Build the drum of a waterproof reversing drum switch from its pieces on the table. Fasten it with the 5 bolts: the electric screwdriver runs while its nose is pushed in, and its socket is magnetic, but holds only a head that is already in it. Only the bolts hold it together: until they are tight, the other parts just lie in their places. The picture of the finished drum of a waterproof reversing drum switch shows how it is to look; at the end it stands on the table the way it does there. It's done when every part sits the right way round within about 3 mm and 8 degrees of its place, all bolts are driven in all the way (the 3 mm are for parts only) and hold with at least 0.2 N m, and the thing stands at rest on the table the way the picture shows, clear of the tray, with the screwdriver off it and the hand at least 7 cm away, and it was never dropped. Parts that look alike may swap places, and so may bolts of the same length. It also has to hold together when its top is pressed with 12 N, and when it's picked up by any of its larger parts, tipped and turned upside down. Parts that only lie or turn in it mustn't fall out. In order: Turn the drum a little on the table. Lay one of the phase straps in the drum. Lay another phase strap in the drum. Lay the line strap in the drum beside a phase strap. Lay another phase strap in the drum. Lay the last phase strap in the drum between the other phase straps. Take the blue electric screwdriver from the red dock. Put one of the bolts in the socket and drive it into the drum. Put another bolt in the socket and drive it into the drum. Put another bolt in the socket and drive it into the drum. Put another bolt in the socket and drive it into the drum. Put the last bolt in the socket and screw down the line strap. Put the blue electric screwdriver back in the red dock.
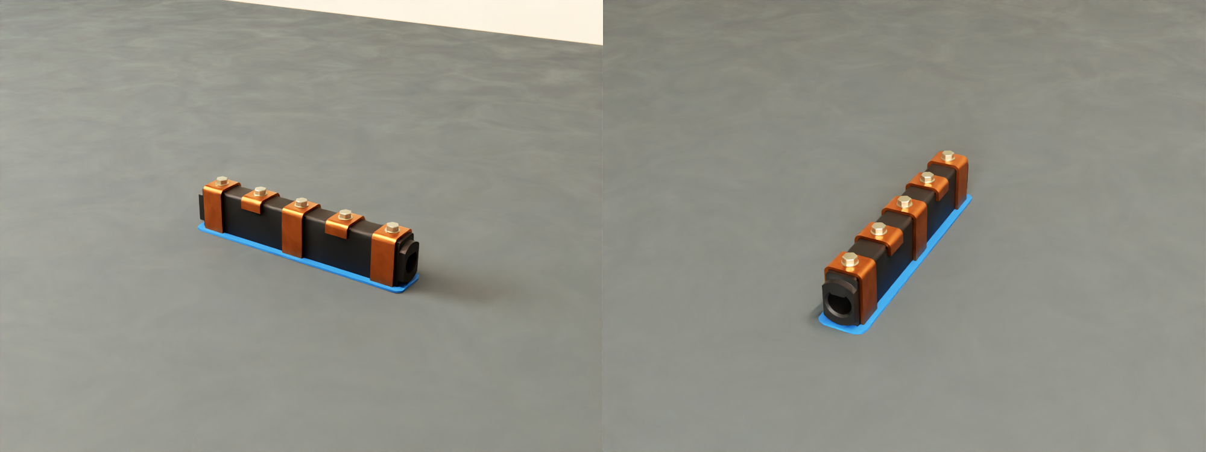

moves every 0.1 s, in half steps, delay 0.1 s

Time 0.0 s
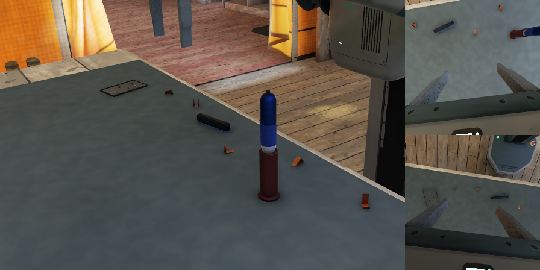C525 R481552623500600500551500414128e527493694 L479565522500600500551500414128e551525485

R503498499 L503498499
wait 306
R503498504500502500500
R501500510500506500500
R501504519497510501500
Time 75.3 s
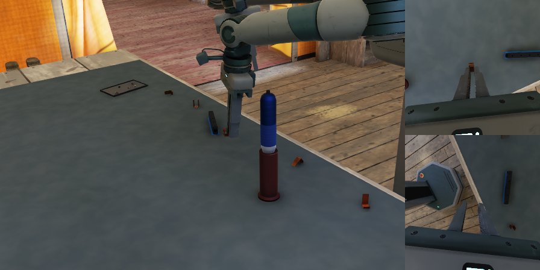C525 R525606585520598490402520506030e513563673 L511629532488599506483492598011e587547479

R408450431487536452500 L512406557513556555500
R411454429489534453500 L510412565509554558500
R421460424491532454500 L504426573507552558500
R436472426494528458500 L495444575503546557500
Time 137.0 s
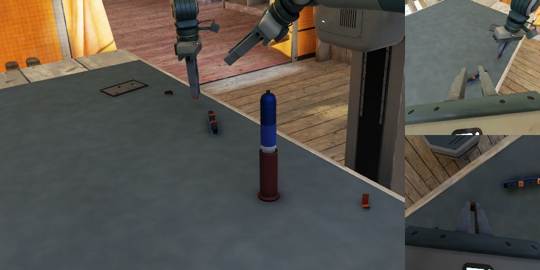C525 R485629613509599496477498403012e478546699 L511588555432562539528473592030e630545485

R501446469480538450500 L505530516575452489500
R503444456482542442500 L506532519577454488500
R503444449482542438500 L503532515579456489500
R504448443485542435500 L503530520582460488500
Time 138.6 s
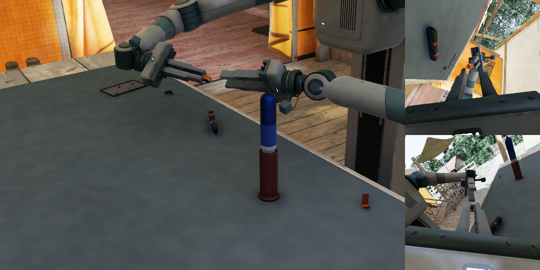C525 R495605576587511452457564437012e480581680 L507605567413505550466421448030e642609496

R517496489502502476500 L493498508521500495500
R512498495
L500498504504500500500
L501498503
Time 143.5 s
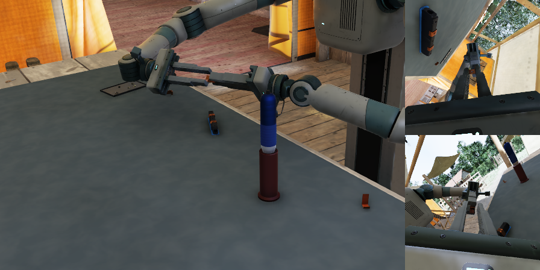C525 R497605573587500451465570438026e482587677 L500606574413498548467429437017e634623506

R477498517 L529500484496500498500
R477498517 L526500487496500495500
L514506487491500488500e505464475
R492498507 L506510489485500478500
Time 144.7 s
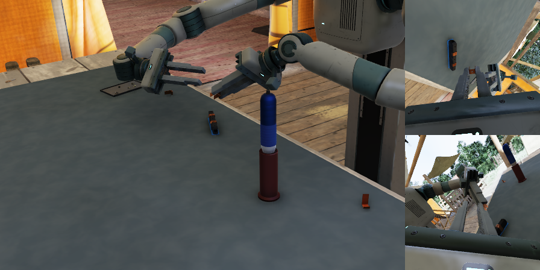C525 R493605576587500451465570438026e482587677 L502615565429558539430439464017e619595493

L496538486456506435500
L496538486457508433500
L500538488458508436500
L499536493461508438500
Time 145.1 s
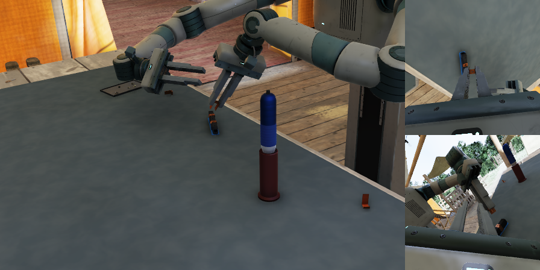C525 R493605576587500451465570438026e482587677 L501623562463590522408466481017e590579501

L500532496465506447500
L501526498471506457500
L504518497481504469500
L503512499486502479500
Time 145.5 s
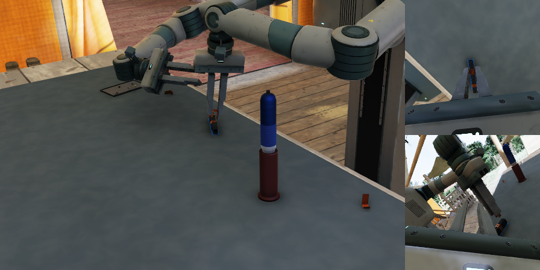C525 R493605576587500451465570438026e482587677 L500628561490599506401491489017e576573510

L503506499
hold
hold
hold
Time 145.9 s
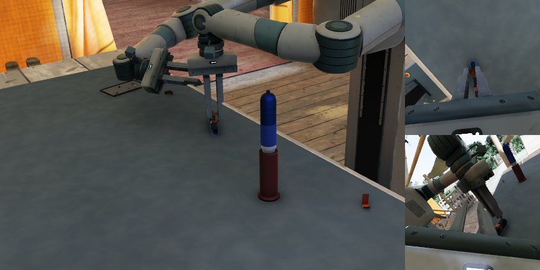C525 R493605576587500451465570438026e482587677 L500630561500600500401500490017e571572514

hold
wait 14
L500504500498502499500
L498508499
L496510498
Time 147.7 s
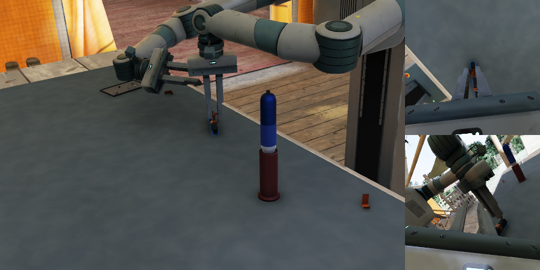C525 R493605576587500451465570438026e482587677 L500630561500600500400500490017e571572514

L498506499498500499500
L500504500
L504502502
L503500499
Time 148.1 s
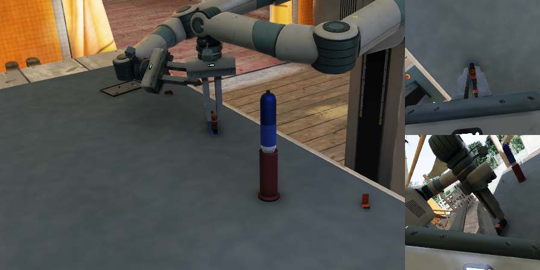C525 R493605576587500451465570438026e482587677 L500632560501600499400501491017e570572515

L500500500
L501500498
L502500501
hold
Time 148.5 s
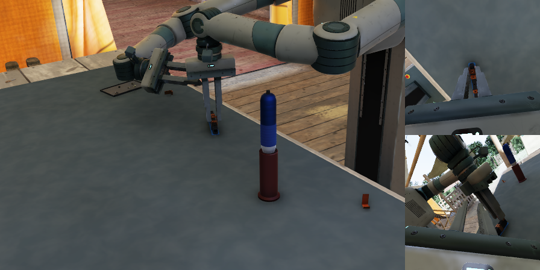C525 R493605576587500451465570438026e482587677 L500632560501600499400501491017e570572515

L502500501
L502502501
L502506501
L502508501
L502512501
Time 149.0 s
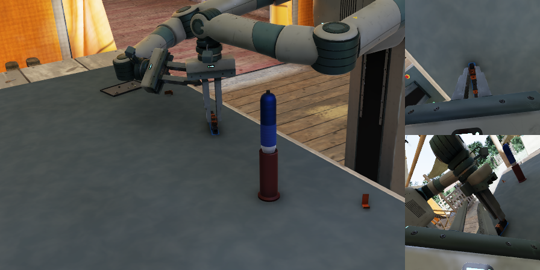C525 R493605576587500451465570438026e482587677 L499633560501600499400501491017e570573515

L504516502
L504520502
L502520501
L501518498
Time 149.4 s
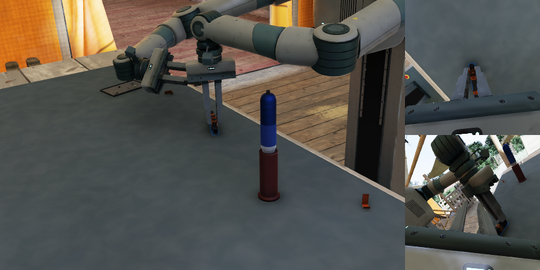C525 R493605576587500451465570438026e482587677 L500634561501600499400501491017e570574515

L501518498
L501518498
L501516498
L501514498
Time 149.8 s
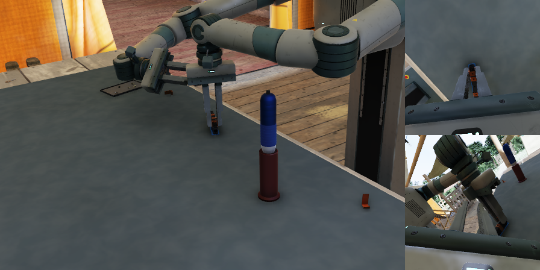C525 R493605576587500451465570438026e482587677 L500637561501600499400501491017e570576516

hold
hold
hold
hold
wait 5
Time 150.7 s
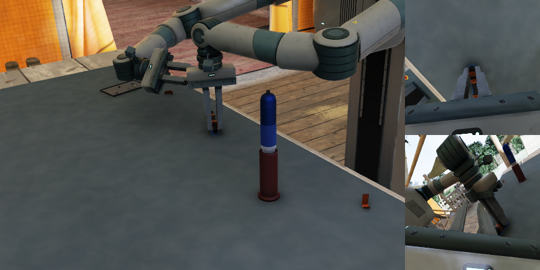C525 R493605576587500451465570438026e482587677 L500638560501600499400501491016e570576516

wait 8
L501500498504500500500
L500502496506500501500
L500506496
L500510496
L501510498
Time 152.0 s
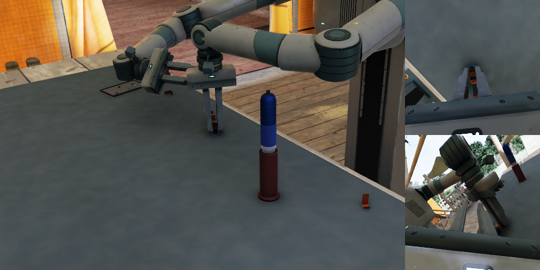C525 R493605576587500451465570438026e482587677 L500639560501600502400501491017e571577515

hold
hold
hold
L500498500
hold
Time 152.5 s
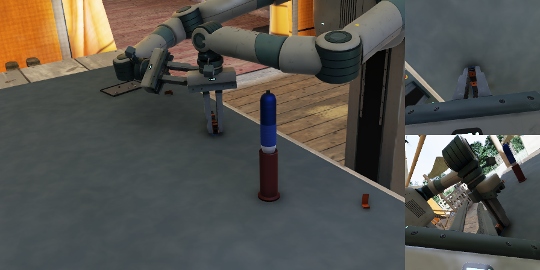C525 R493605576587500451465570438026e482587677 L500640560501600502400501491016e572578515

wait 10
L501496503
hold
hold
L499498502
L500502500
hold
hold
hold
hold
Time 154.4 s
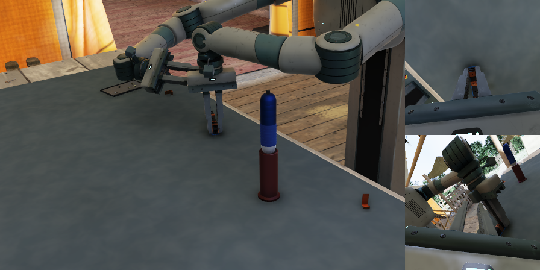C525 R493605576587500451465570438026e482587677 L500641560501600502400501491017e571578515

hold
hold
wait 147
L501498503506502501500
L501498507514502503500
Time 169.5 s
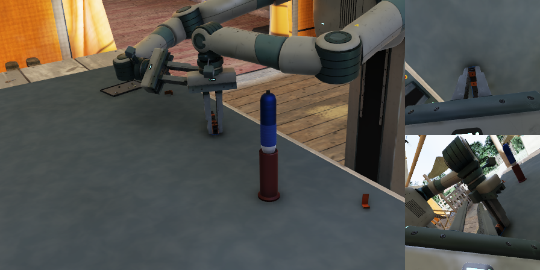C525 R493605576587500451465570438026e482587677 L500641560501600502400501491016e572578515

L500498509519500503500
L501500507514500503500
hold
L501500503
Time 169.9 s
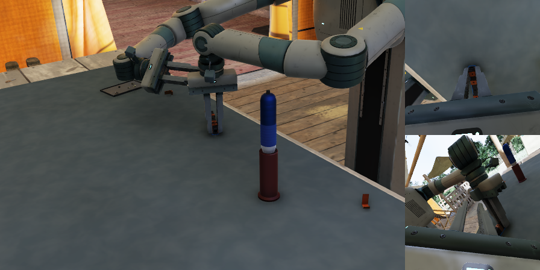C525 R493605576587500451465570438026e482587677 L500641561499599510400500491016e574580513

L502502501
L502502501
L502502501
L502502501
